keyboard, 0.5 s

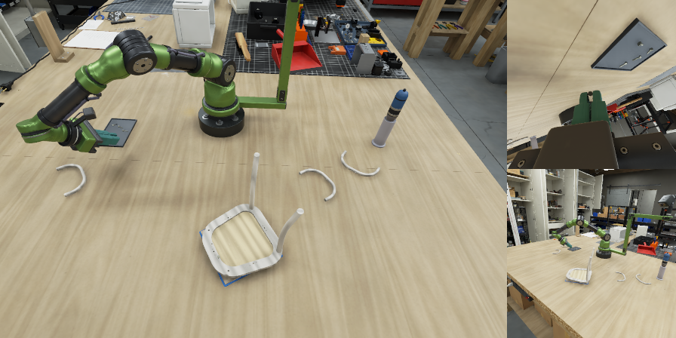R -422 588 657, 40 67 63, -67 -25 70, 6. Camera 656, 3 73 68, 100 -3 0

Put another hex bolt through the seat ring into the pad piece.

> d36 f1 s83 k2 q5 j19 x6
